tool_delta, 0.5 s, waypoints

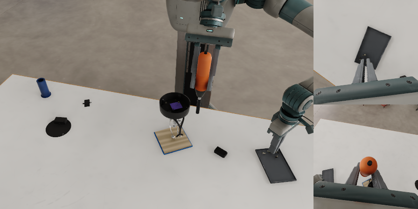R 125 497 611, -15 82 -55, -97 0 25, 36. L 439 830 640, 0 100 1, -80 0 -60, 8. Base. Camera 1626, 0 68 73, 100 1 0

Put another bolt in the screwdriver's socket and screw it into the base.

R500500499500500500490 L499502518500500500501 B500500500
